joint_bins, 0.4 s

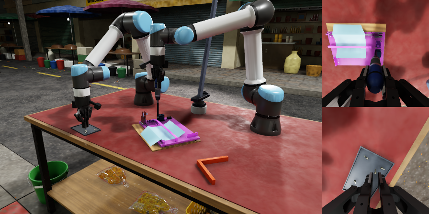R joints -5 24 108 132 90 -116, 631 -334 49, 0 0 -100, 93 36 0, 12. L joints 47 11 94 105 90 18, 341 -82 238, 0 1 -100, -50 -87 -1, 29. Camera 1262 600 482, -77 -55 -31, -58 81 0

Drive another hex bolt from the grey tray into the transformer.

126 133 129 134 128 124 37 128 131 135 137 128 128 0
